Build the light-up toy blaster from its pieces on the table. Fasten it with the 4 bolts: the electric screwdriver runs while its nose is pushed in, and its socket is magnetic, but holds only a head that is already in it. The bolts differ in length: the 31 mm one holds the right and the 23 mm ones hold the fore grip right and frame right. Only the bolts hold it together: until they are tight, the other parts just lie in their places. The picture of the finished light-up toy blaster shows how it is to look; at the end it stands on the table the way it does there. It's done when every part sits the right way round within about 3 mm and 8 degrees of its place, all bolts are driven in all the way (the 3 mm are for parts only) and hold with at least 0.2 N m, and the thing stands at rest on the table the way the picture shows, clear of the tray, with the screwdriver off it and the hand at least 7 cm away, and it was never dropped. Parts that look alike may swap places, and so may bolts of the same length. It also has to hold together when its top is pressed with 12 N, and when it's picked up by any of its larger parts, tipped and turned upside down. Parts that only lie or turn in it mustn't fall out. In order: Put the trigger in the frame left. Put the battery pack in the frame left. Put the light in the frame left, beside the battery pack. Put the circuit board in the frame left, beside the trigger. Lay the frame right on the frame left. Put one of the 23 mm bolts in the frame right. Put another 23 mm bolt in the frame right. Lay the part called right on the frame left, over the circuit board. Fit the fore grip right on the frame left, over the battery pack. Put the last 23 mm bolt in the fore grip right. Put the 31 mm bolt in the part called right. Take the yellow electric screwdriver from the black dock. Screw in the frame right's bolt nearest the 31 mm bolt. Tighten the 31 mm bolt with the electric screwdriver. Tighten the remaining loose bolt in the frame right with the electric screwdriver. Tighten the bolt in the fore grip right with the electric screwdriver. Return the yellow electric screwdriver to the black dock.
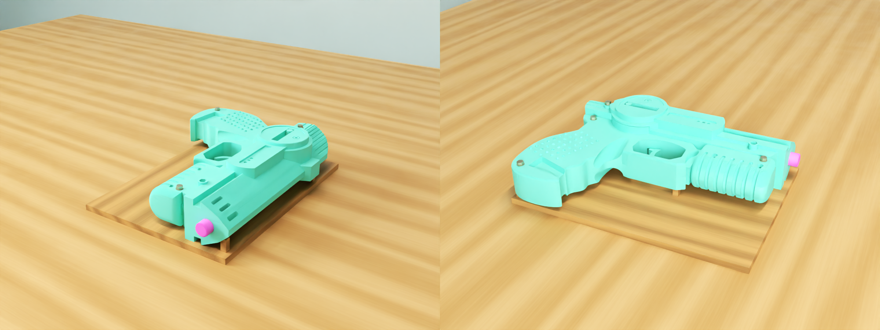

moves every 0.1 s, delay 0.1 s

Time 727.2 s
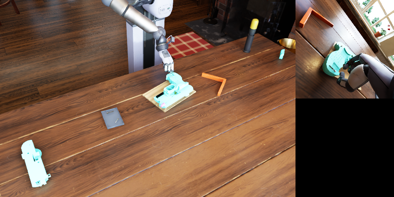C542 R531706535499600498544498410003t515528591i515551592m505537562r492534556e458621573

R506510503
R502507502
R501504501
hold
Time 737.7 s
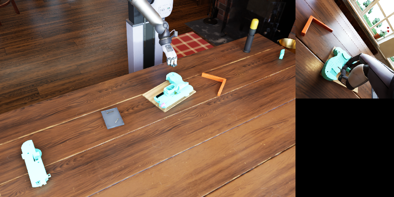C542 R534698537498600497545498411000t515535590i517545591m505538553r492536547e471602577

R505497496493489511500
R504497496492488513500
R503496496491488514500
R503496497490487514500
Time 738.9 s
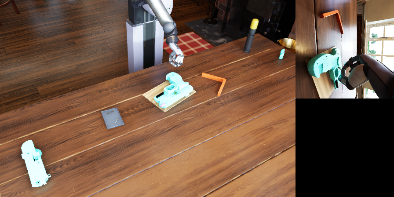C542 R536694530465583456579501439000t515535590i517545591m505538553r492536547e489596579

R502499499493492507500
R502499499494494505500
R502498500496496504500
hold
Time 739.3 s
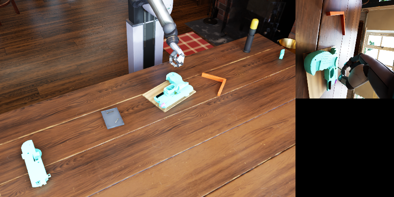C542 R536694529464574444585503448000t515535590i517545591m505538553r492536547e492596580

hold
hold
hold
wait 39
Ri500496497
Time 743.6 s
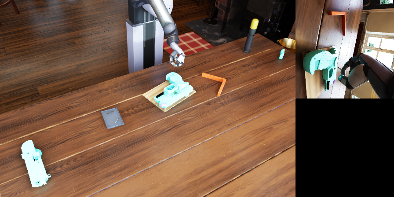C542 R536693529463573442586503449000t515535590i517545591m505538553r492536547e493596580

hold
hold
hold
hold
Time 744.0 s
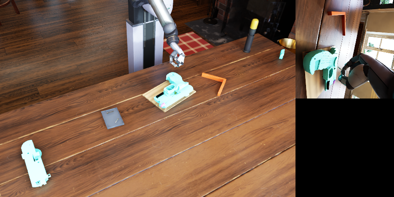C542 R536693529463573442586503449000t515535590i516545591m505538553r492536547e493596580

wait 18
R500501502499500500500
R500509507497500501500
R499518514496500502500
R499522517495500503500e513517488
R499523516495499503500
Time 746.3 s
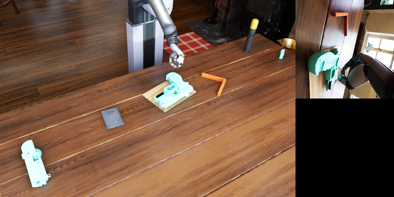C542 R536697531462570440586503449000t515535590i516545591m505538553r492536547e495598578

R500520512496499503500
R500517509
R501513506499500501500
R501510503
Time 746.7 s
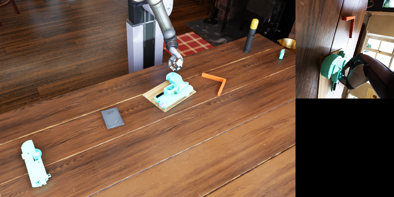C542 R536704535461567437586503450000t515535590i516545591m505538553r492536547e500604575

R500506501
hold
hold
hold
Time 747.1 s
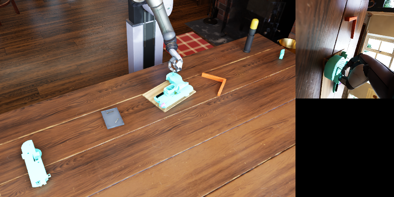C542 R536706535460567437586503450000t515535590i516545591m505538553r492536547e501606573

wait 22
Rt500503498
R501500501500501499500
R501500501501502496500
R501500502501502495500t500503499
R501501502
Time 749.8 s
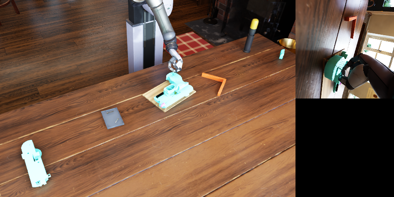C542 R536707536461567437586502449000t515535589i516545591m505538553r492536547e501606573

hold
R501501501
R500501500
R500501500
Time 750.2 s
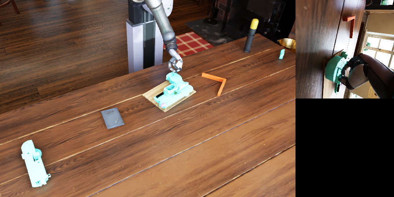C542 R536707536462569438585500448000t515535590i516545591m505538553r492536547e500607573

R500501500499500501500
R501500500498500501500
R501500501496500502500
R501499502495500503500
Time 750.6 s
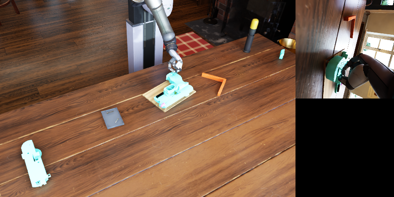C542 R536708536462568438585500448000t515535590i516545591m505538553r492536547e500607572

R501500503493500505500
R501500503492500505500
R502500502492500505500
R502499502492500505500
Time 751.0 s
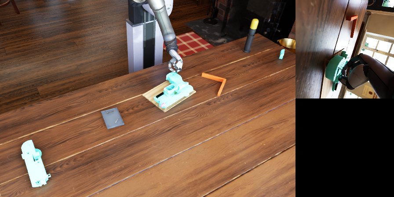C542 R536708536459561433585500448000t515535590i516545591m505538553r492536547e505609573

R501499502492500506500
R501500503491500506500t500503498i500497499
R502501503491500506500e515511500
R502501503491500506500
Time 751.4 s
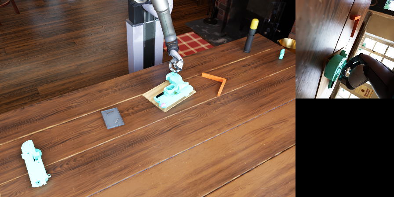C542 R536707536455551427585500448000t515535589i516545590m505538553r492536547e511611573

R502501503491500506500
R501501503491500506500t501504498
R501501503492500505500
hold
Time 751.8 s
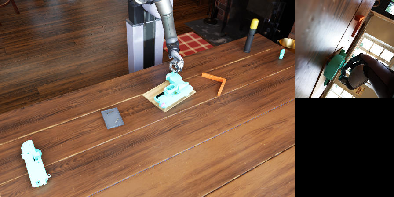C542 R536707536452540422585501448000t514535590i516543590m505538553r492536547e517616574

hold
hold
hold
hold
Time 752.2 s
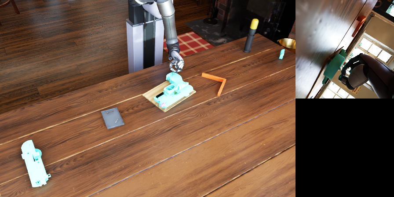C542 R536707537451535420585501448000t515536590i516543590m505538553r492536547e519617574

hold
hold
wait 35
R500498501
R500494501t500500499i500501500m500500503r500499502
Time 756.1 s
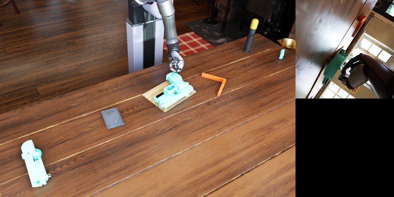C542 R536707537451535420585501448000t515536590i516543590m505538553r492536547e519617574

R500490501t500495500i499505501m500499506r500498505
R499488499503500498500t500493501i499507501m500500506r500499506
R499489498505500497500i499506501m500500505r500499505
R498490497508500495500t500496501m500500504r500500504
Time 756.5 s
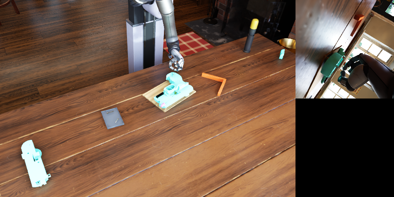C542 R536704536451537421585501448000t515531590i515549591m505537559r492534552e518615575

R498492497510500494500
R496493495514500491500r500500501
R496493494516500489500
R495494493518500488500
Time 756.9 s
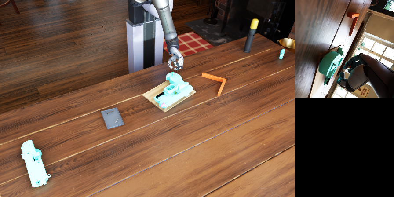C542 R535702535455552427585501448003t514528591i515551591m505537562r492534555e510608575

R495495493519500488500
R495496493519500488500e453490500
R495496493519500488500
R495497493519500488500
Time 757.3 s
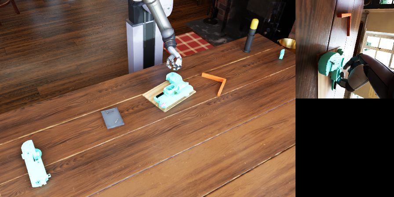C542 R534702533464573442585500448003t514528591i515551591m505537562r492534555e494602575

R495496492519500488500
R496496493519500488500
R495497493519500488500
R495497493519499487500
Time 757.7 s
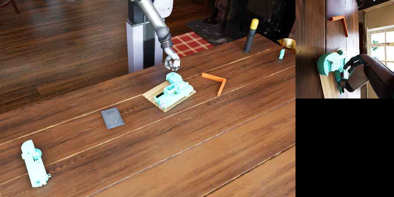C542 R533701531476589461585500448003t514528591i515551591m505537562r492534555e481601576

R495497492519500487500
R495498492518500488500
R496498493516500490500
R497498494513500491500
